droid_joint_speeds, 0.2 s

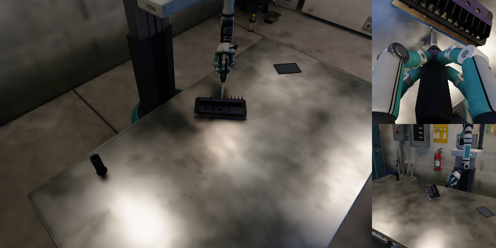R joints -25 54 124 -102 41 -67, 495 20 125, 42 -52 -74, -91 -30 -29, 27, tips 0 -20 144, 19 -5 144, 11 18 145, -14 18 145, -21 -7 145. Torso joints 832. Base. Camera 1103 -917 973, -45 47 -76, 73 69 -1

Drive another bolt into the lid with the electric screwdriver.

[0.01, -0.02, 0.03, -0.02, 0.00, 0.02, 0.93, 0.000, 0.000, 0.000, 0.000, 0.000, 0.000, 0.000, 0.000, 0.000, 0.000, 0.000, 0.000, 0.000, 0.000, 0.000, 0.000, 0.000, 0.000, 0.00]
